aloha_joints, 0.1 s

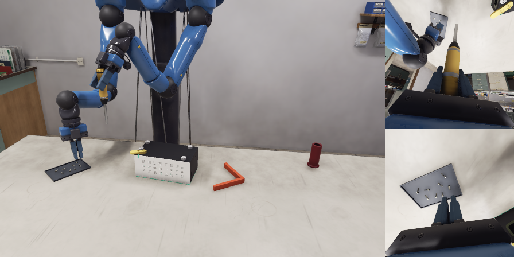R joints 4 16 91 8 -98 -43, 562 -218 58, 16 13 -98, -65 76 0, 8. L joints -36 31 116 -1 -108 1, 538 -113 342, 51 -36 -78, 57 82 0, 34. Torso joints 657. Base. Camera 1505 341 609, -91 -10 -39, -11 99 1
[-0.627, 0.543, 2.026, -0.016, -1.886, 0.012, 0.36, 0.072, 0.275, 1.583, 0.148, -1.715, -0.743, 0.09, 0.657, 0.000, 0.000, 0.000]

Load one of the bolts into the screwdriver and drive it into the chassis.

[-0.628, 0.544, 2.028, -0.017, -1.889, 0.012, 0.26, 0.074, 0.256, 1.558, 0.158, -1.671, -0.776, 0.10, 0.657, 0.000, 0.000, 0.000]
